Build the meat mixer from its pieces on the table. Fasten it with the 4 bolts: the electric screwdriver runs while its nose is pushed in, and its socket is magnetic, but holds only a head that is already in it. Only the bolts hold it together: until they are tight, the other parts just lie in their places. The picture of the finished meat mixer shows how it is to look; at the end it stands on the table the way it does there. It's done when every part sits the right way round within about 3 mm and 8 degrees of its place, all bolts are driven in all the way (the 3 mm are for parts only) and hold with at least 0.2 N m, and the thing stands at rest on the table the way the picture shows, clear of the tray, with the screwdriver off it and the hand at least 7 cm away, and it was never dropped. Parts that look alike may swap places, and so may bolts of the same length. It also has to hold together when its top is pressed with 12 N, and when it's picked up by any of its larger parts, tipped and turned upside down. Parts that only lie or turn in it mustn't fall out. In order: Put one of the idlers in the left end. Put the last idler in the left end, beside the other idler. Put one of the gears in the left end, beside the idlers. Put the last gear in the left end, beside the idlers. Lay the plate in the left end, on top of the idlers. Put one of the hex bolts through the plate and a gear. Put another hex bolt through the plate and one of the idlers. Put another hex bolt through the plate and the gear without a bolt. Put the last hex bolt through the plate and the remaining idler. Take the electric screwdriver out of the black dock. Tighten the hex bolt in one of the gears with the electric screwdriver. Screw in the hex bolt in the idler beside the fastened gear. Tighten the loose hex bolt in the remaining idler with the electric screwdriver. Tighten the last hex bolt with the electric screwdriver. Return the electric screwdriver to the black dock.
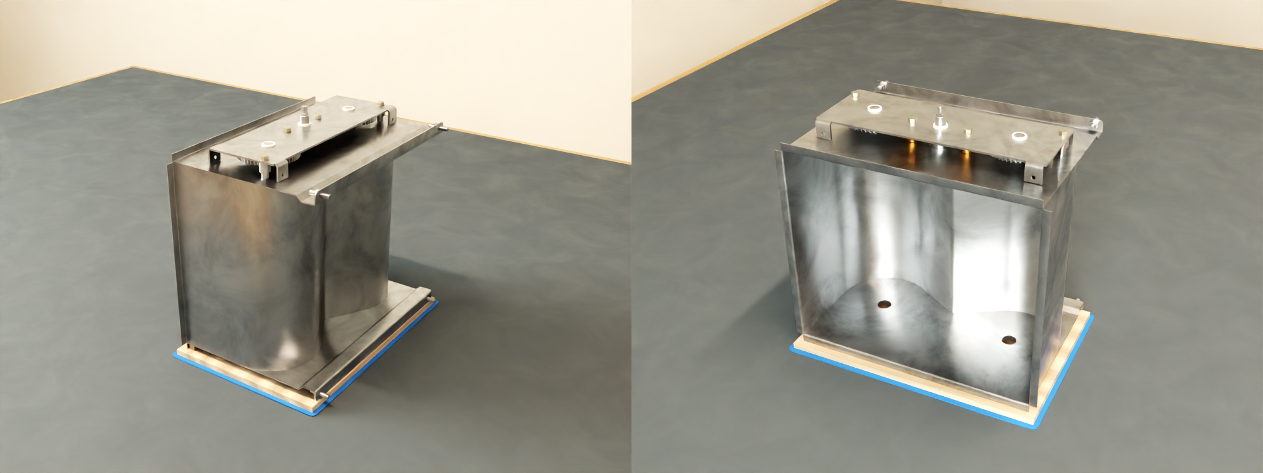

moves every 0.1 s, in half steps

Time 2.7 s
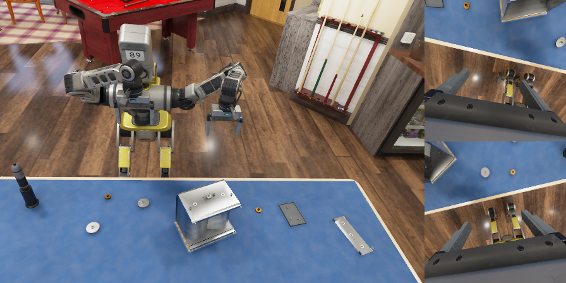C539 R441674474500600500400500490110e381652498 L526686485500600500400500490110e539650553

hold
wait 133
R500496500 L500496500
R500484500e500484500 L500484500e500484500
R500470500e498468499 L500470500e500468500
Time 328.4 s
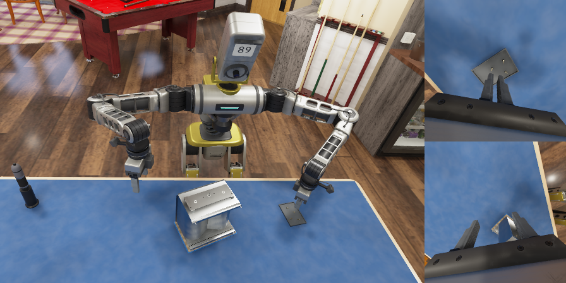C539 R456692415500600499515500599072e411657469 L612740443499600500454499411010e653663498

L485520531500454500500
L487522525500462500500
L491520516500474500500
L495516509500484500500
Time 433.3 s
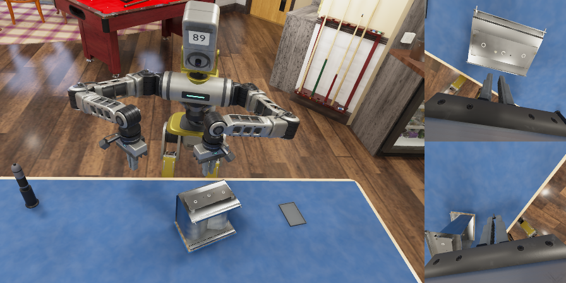C539 R445691430501600500426500567006e393652477 L511690429499600500412499452013e578650459

R521498491500492500500 L521500507500494500500 B535499464
R529500489500492500500 L531500506498492499500 B523499476
R537500486499490502500 L537498507498490499500 B510500489
R541498484499490502500 L539496508500488500500
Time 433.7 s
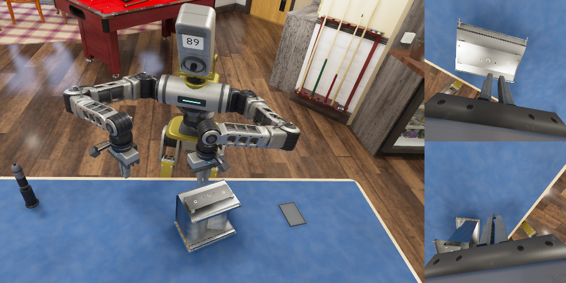C539 R444691421500600500425500567006e392652471 L509690421500600500412500452013e575651444

R537498486499490502500 L537498507499490502500
R524500490 L525500505499494502500
R510500494498498499500 L509500500
hold
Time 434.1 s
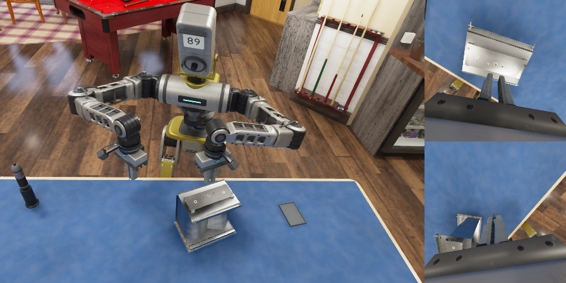C539 R449691420500600500423500564006e397651468 L514690422499600499414499448013e581651446

hold
hold
hold
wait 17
R504496500
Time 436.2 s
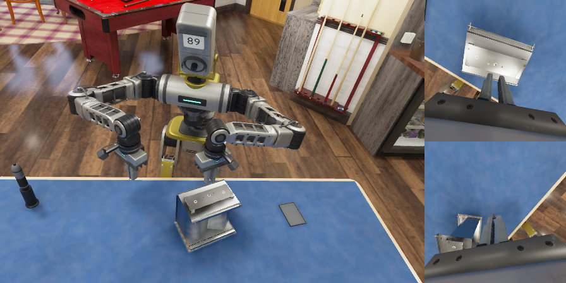C539 R449690420500600500423500564006e397651468 L514690421499600499414499448013e581651446

R511492501499502497500
R521486503498508492500
R537484504494514485500
R548488504492522477500
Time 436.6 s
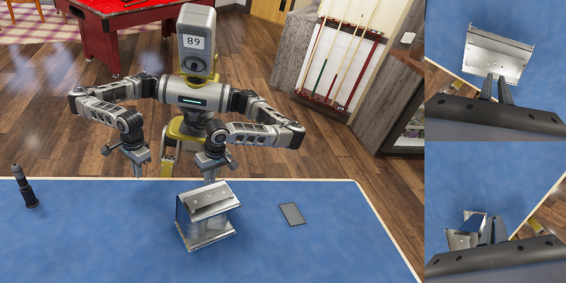C539 R455688420508600496428508569006e397651467 L514690421499600499414499448013e581651446

R556498506491530467500
R559506505492536461500
R559510505495538459500
R557512504499536456500
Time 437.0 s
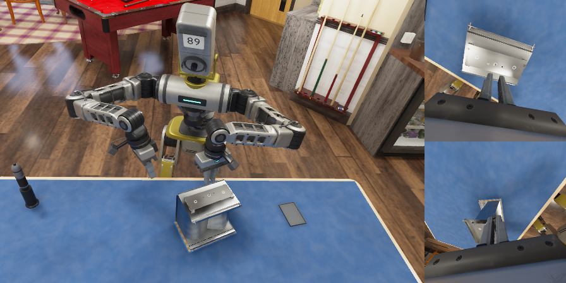C539 R467689421532594486454528584006e394656469 L514690421499600499414499448013e581651446

R554514505500534454500
R553514504502534455500
R550514505504534455500
R550514505510532453500
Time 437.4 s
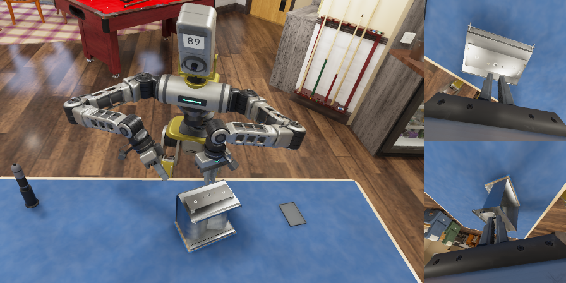C539 R478692422557579477488536593006e389665473 L514690421499600499414499448013e581651446

R548514504512530454500
R546514503513528452500
R545514502513526452500
R543516501515524451500e495546518
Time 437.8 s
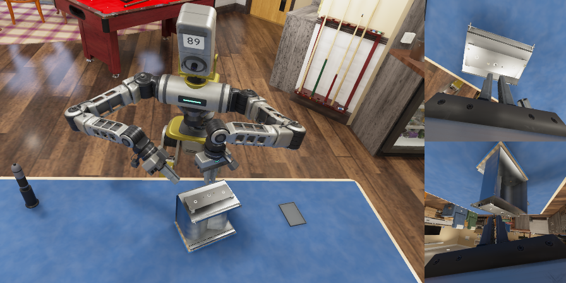C539 R488695422576558470518525595006e387676477 L514690421499600499414499448013e581651446

R545516502518522451500
R541516500518520455500
R538516498515516460500
R530514498512512470500
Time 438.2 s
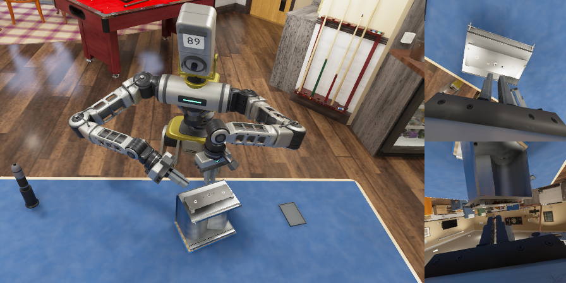C539 R497698422586536465536505593006e388686479 L514690421499600499414499448013e581651446

R522512498508508482500
R512506500503504490500
R506504501
hold
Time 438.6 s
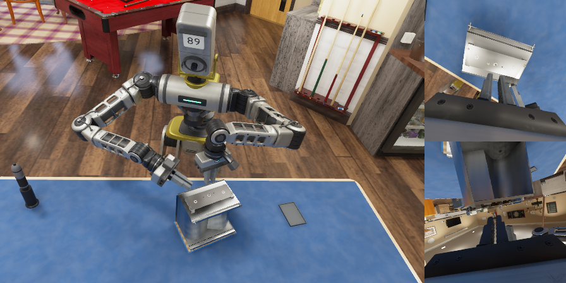C539 R499700422588531463538500592006e389690480 L514690421499600499414499448013e581651446

hold
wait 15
R501500498
R509502496
R520502493
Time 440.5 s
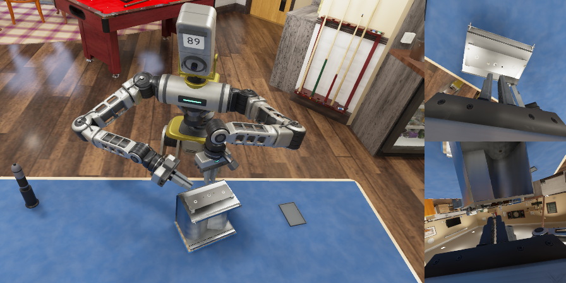C539 R500700422588531464538500592006e390690479 L514690422499600499414499448013e581651446

R533504486
R543506480
R544508478
R539508483
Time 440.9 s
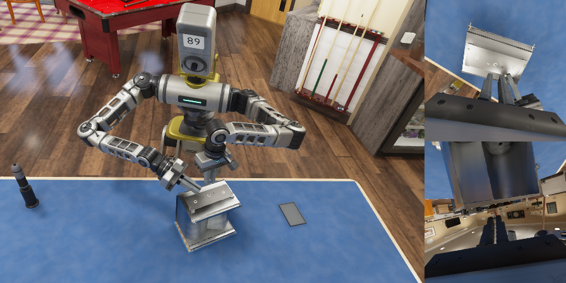C539 R508701418588532464538500592006e397692474 L514690421499600499414499448013e581651446

R527508488
R517508493
R508506498
R503504499
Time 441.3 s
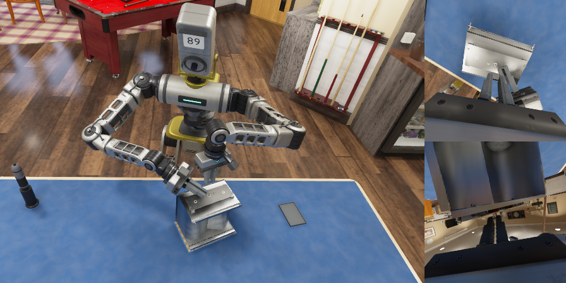C539 R512702417588531464538500592006e401694472 L514690421499600499414499448013e581651446

R500504500
R499506502
R499506502
R498506499
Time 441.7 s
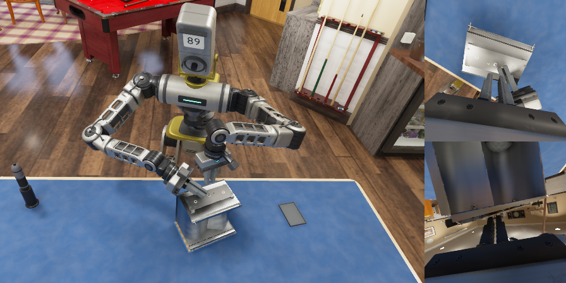C539 R512703417588531463538501592006e401694472 L514690422499600499414499448013e581651446

R498508499502500501500
hold
R500510500
hold
hold
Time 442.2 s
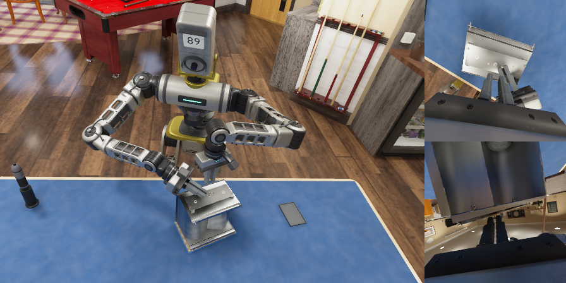C539 R512703417588530463538500592006e401694472 L514690422499600499414499448013e581651446

hold
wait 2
R500508500
R499506497
R501504498
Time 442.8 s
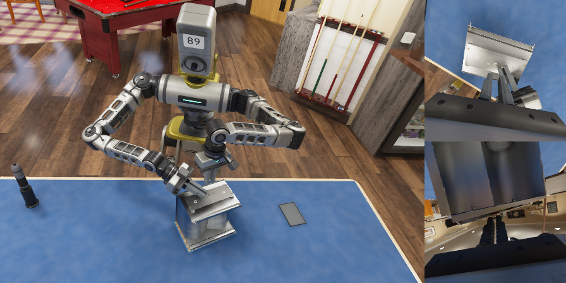C539 R512703417588531464538500592006e401694472 L514690422499600499414499448013e581651446

hold
R502504501
R501504503
R498504504
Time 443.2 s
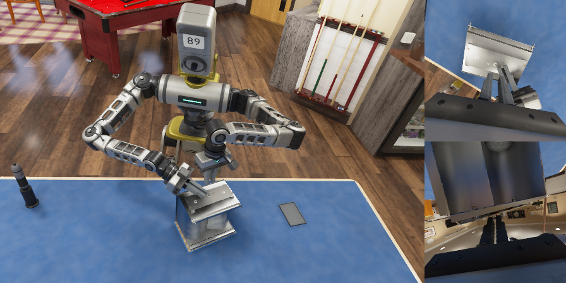C539 R513703417588531463538500592006e402694472 L514690421499600499414499448013e581651446

R496504503
hold
R496504498
R497504496
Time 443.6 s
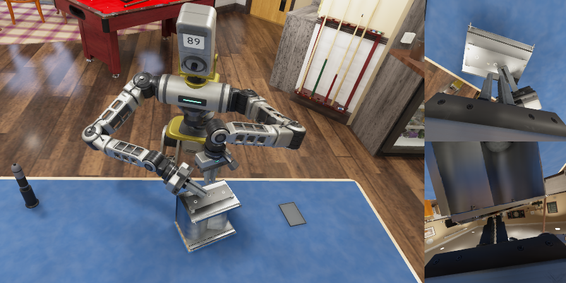C539 R512703417588531464538500592006e401694472 L514690422499600499414499448013e581651446

R500504496
hold
R504500497
R503500499
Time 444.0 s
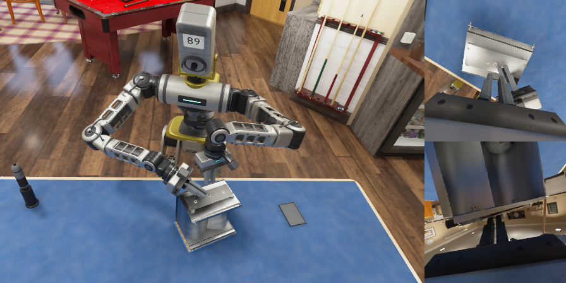C539 R512704417588532464538500592006e401694472 L514690422499600499414499448013e581651446

R504500502
R501500503
R499500502
hold
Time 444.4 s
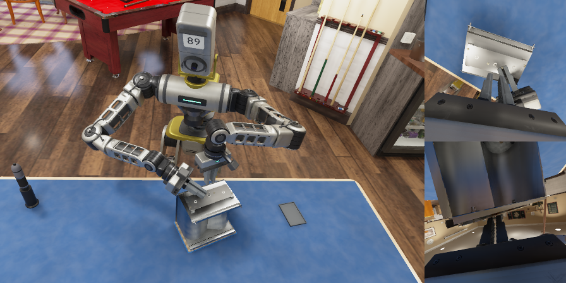C539 R512704417588532464538500592006e401694472 L514690421499600499414499448013e581651446

R499500497
hold
hold
R501500498
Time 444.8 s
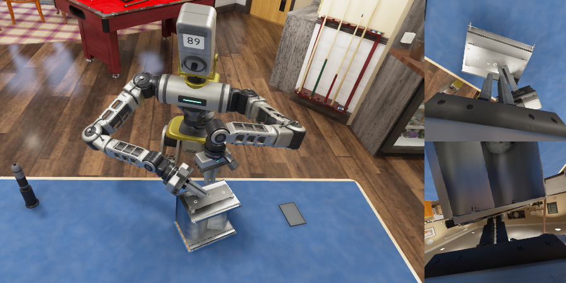C539 R512704417588532464538500592006e401694472 L514690422499600499414499448013e581651446

hold
R501502498
hold
hold
hold
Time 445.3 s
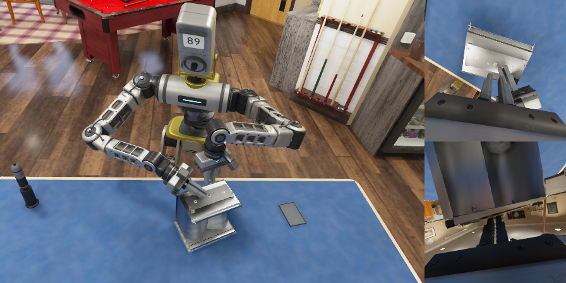C539 R512704417588532464538500592006e401694472 L514690422499600499414499448013e581651446

hold
hold
hold
hold
hold
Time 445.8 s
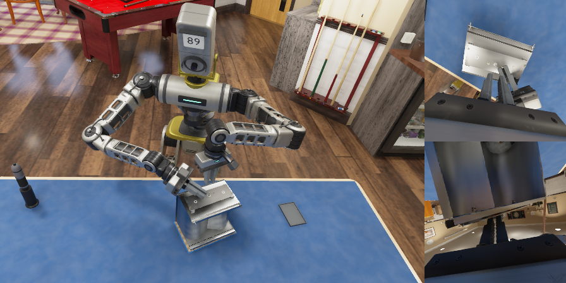C539 R512704417588532464538500592006e401694472 L514690422499600499414499448013e581651446

hold
hold
hold
hold
hold
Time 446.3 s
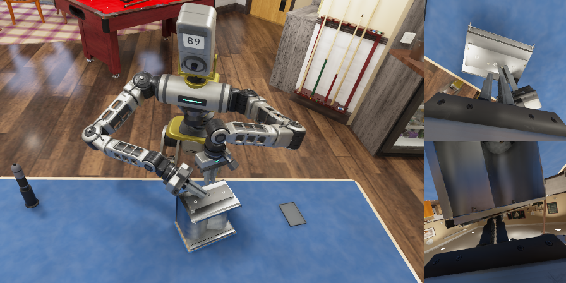C539 R512704417588532464538500592006e401694472 L514690422499600499414499448013e581651446

hold
hold
hold
hold
hold
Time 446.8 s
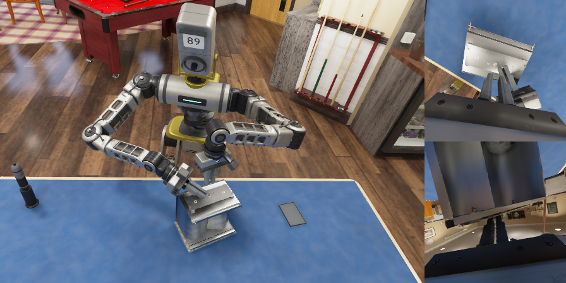C539 R512704417588532464538500592006e401694472 L514690422499600499414499448013e581651446

hold
hold
hold
hold
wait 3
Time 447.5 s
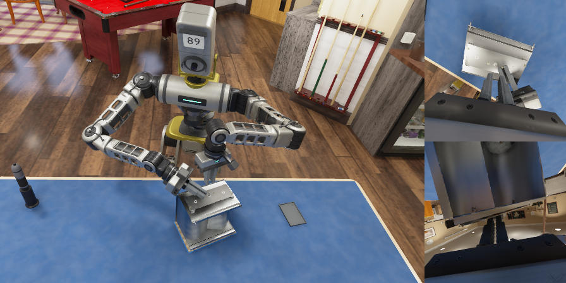C539 R512704417588532464538500592006e401694472 L514690422499600499414499448013e581651446

hold
hold
hold
hold
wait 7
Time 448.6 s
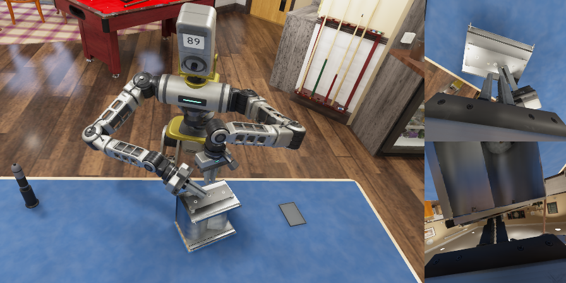C539 R512704417588532464538500592006e401694472 L514690422499600499414499448013e581651446

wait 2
L503498499
L512494500500498500500
R503502499 L526488498500494500500
R503504499 L546484495500486500500
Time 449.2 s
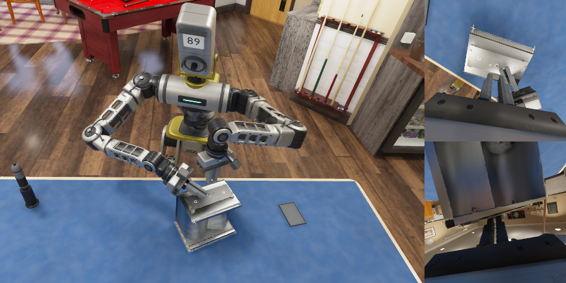C539 R512704417588532464538500592006e401694472 L517689421499600499415499447013e583651447

Re498496499 L567482494500480500500
R500504500 L585484494500474500500
R500504500500500500514 L597488494500468500500
R501504498500500500507 L602494492503466499500
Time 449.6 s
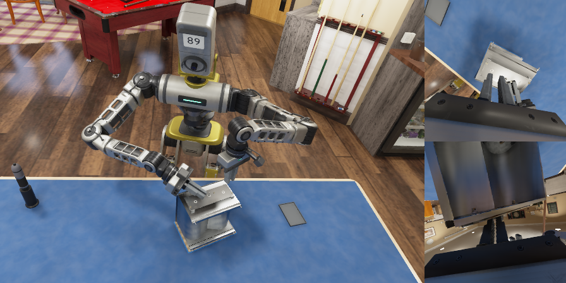C539 R512704417588531464538500592008e401694472 L534686420499600499427499432013e595651455

L602500492503466499500
L604504493501466498500
L604506493501466498500
L602510492500466500500
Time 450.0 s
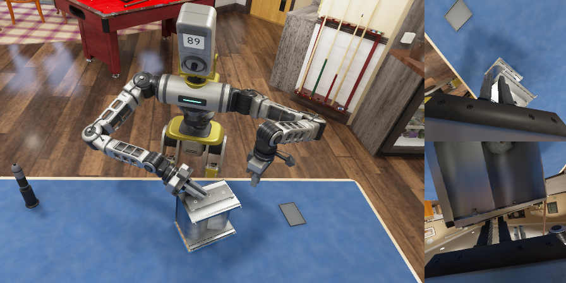C539 R512704417588531464538500592013e401694472 L556686419499600500446500416013e606654465

L598516492500468500500
L585520494501474498500
R499502502 L569522495501480498500
R499498502 L546520495501486498500
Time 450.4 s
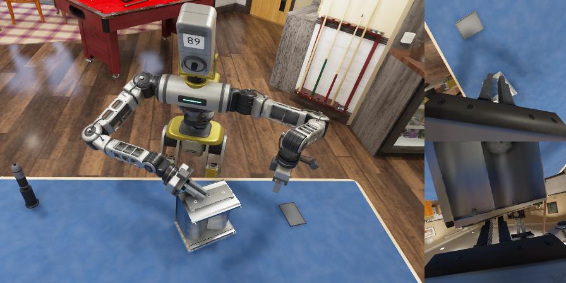C539 R512704417588531464538500592013e401694472 L574690417499600500464500407013e613657474

R496494503 L527514497498492499500
R485484503501502503500
R466478504503504506505 L503502499
R442478507506506515500
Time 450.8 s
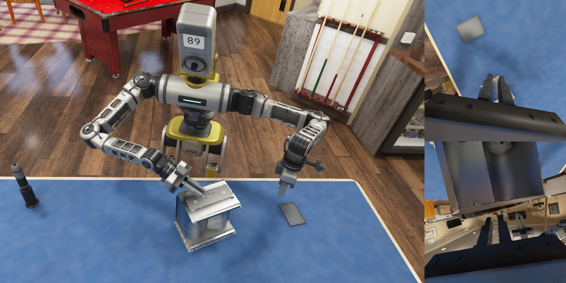C539 R509702417586534463540500592017e398692473 L578692417500600500467499406013e614658476

R420480509506510522503
R401484510509516530500
R390490508513520535506
R384494507515522535500e447440535
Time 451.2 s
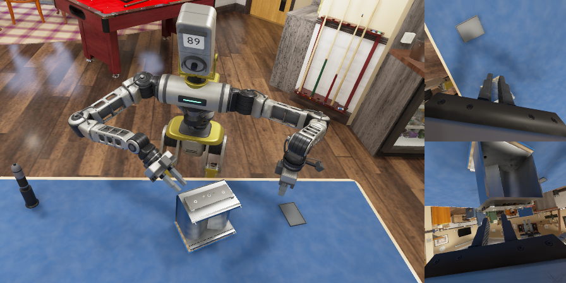C539 R489698419573553457549503587026e387682479 L578692417500600500467500406013e614658476

R384496507516522534506
R384496507517524532500
R384494507517526532505
R383494506518526530500
